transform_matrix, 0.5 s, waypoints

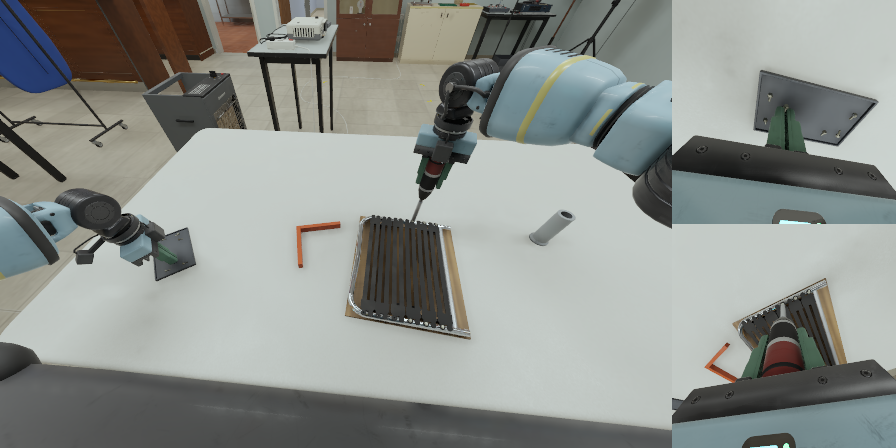R 651 -184 182, -3 1 -100, -30 -95 0, 37. L 473 470 20, 10 -14 -99, 80 60 0, 2. Base. Head 5 50. Camera 197 7 531, 64 5 -76, 8 -100 0
right matrix: 0.952 -0.304 -0.032 0.651 -0.304 -0.953 0.012 -0.184 -0.034 -0.002 -0.999 0.182; gripper: 0.037
left matrix: -0.589 0.802 0.097 0.473 0.791 0.597 -0.136 0.470 -0.167 -0.003 -0.986 0.020; gripper: 0.002
base: 0.000 0.000 0.000
head: 0.085 0.867

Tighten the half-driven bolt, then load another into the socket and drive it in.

right matrix: 0.949 -0.313 -0.037 0.573 -0.313 -0.950 0.013 -0.171 -0.039 0.000 -0.999 0.198; gripper: 0.025
left matrix: -0.900 0.406 -0.159 0.469 0.401 0.914 0.063 0.398 0.171 -0.007 -0.985 0.043; gripper: 0.000
